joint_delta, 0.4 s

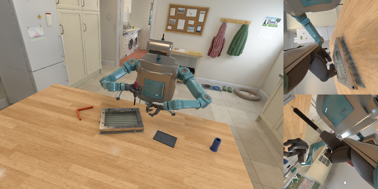R joints 68 38 -45 98 -34 69 24, 486 -35 1009, 27 96 0, -96 27 4, 0, tips 35 63 103, 20 35 70, 5 35 70. L joints 74 43 -66 102 117 -46 -112, 535 29 859, 52 -60 -61, 66 73 -15, 3, tips 18 -33 106, 18 -60 108, 7 -43 74. Torso joints 171. Base. Camera 1406 153 1501, -86 -18 -48, -26 96 10

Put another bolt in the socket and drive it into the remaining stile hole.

R442535506516505526453500t499503499i501511484m500510489 L573508414504431522721501t500499500i500500500m500500499
